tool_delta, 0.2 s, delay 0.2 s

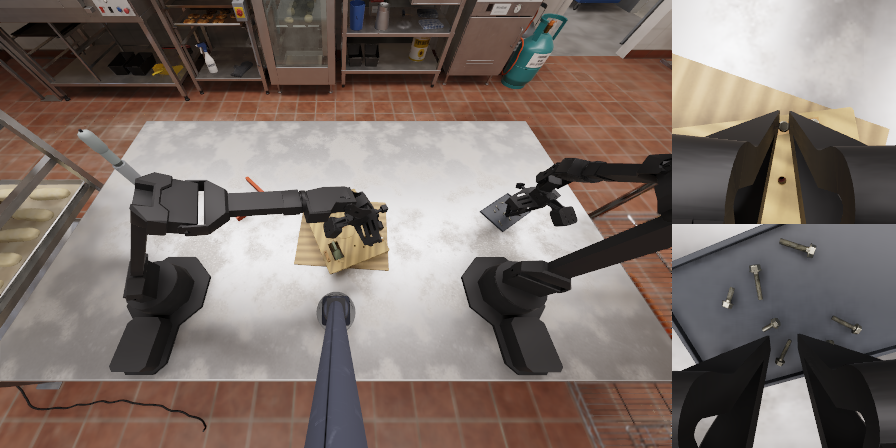R 585 631 402, 0 100 0, 96 0 29, 18. L 125 578 319, 50 86 11, 21 0 -98, 6. Head 0 60. Camera 1412, 0 87 50, 100 0 0

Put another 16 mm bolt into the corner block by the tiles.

R500500505500500500499 L499499503500501500494
